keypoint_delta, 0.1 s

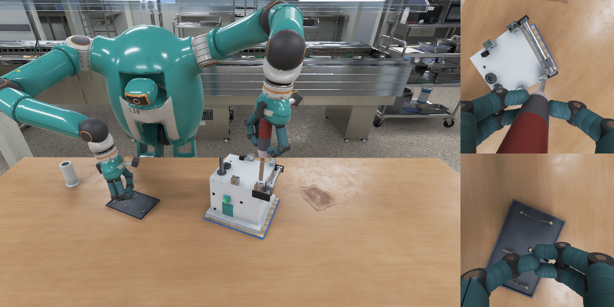R -319 549 614, 21 98 -2, 2 -2 -100, 0, tips 0 -6 129, 12 4 130, -12 4 130. L 84 323 530, -8 99 12, 54 14 -83, 21, tips 0 19 129, 12 -17 131, -12 -21 129. Base. Camera 607, 0 54 84, 100 0 0

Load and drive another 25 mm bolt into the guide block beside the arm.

R509492477569472516565477516t500501500i500500500m500499499 L484488501492497513508501488t500488494i500511495m500511494 B500500500
